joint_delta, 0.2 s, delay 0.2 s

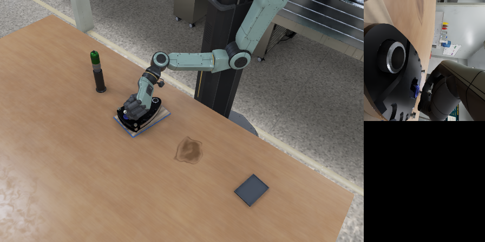R joints 109 7 88 59 -56 -133, 30 -616 66, -13 -84 -53, 98 -21 8, 0, tips 22 45 128, 25 64 131, 8 52 84, -14 50 75. Torso joints 644. Base. Camera 795 -870 998, -52 37 -77, 50 86 7

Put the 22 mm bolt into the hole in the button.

R502493483543526439500t501502500i500499500m500500500r500500499
